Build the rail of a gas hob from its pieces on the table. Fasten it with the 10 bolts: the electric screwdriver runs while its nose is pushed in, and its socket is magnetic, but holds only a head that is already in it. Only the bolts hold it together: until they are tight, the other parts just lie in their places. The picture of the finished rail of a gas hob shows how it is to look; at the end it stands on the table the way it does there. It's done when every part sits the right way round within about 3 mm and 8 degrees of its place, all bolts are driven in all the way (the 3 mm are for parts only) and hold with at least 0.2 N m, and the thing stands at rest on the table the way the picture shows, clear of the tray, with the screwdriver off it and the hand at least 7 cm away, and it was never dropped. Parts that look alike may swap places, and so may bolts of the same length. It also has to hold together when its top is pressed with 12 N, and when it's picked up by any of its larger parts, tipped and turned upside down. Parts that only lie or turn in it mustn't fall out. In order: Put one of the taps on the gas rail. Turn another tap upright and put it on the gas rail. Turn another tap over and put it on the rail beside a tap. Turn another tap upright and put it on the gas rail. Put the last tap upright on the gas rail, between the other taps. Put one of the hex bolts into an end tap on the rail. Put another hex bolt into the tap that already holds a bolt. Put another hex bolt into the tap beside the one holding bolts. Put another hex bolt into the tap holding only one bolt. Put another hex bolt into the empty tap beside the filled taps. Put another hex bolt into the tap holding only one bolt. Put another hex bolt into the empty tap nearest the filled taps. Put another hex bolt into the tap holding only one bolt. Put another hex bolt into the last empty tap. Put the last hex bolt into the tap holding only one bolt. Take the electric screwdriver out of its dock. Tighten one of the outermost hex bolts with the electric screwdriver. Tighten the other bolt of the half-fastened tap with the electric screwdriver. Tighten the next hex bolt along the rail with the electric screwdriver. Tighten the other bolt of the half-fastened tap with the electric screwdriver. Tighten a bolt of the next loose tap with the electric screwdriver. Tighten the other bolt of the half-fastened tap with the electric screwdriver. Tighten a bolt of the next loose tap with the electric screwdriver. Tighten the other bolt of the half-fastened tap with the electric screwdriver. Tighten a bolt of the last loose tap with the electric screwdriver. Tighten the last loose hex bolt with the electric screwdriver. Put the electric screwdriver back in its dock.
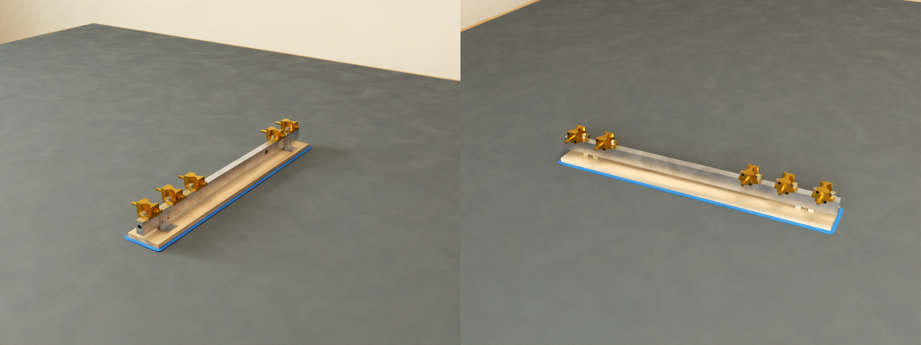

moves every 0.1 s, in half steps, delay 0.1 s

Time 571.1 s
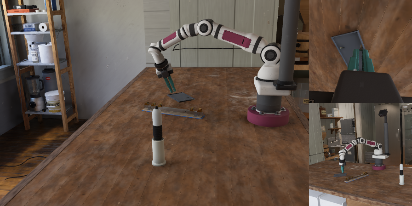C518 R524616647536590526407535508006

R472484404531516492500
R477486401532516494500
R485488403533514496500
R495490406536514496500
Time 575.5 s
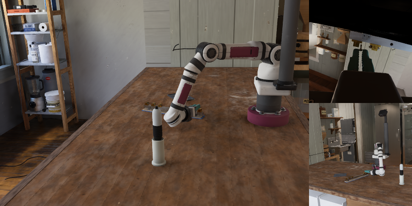C518 R549618589548511587413512547006

hold
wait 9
R502502499498500501500
R504502500497500502500
hold
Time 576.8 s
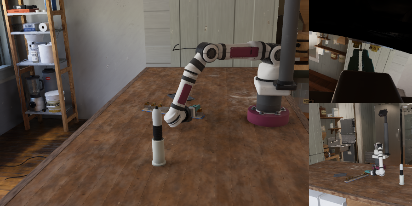C518 R550619589548512587412512547006

R500502500
hold
hold
hold
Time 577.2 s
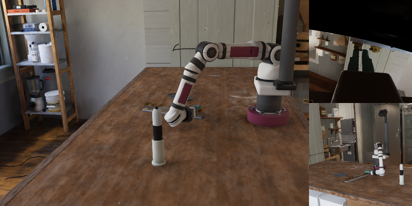C518 R550619589548513587412512547006

hold
hold
hold
R499502498501500497500
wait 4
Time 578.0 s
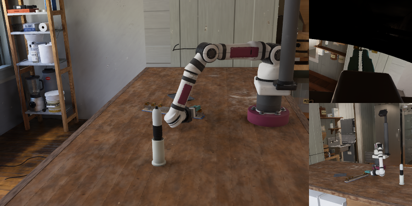C518 R550619588548512587413513547006

hold
R500500500500500500506
hold
hold
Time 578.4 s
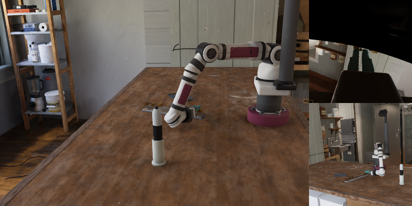C518 R550619588548512587413513547006

hold
hold
R500498500
R502494499501500502500
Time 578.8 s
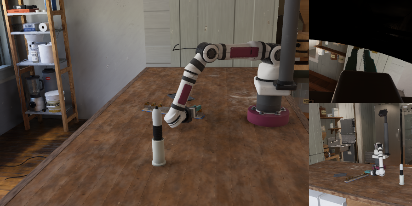C518 R550619588548512587413513547012

R502492499504500507500
R499490498506500510528
R497490499506500510500
R500492500506502510500
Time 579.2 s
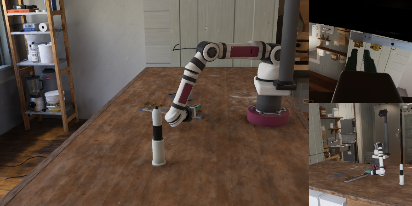C518 R550618588548512587412508547012

R500496500506502506500
R500498500505500504500
hold
hold
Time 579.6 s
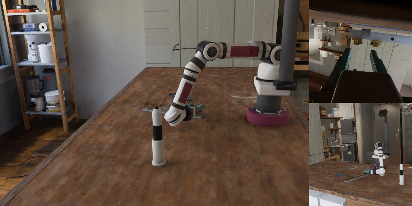C518 R550617588548511587412502548040

hold
hold
hold
hold
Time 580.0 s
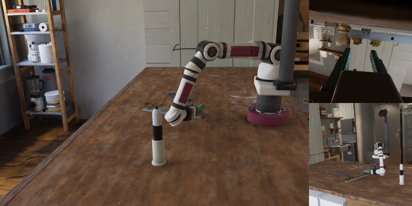C518 R550617588547511587412501547040

hold
hold
hold
hold
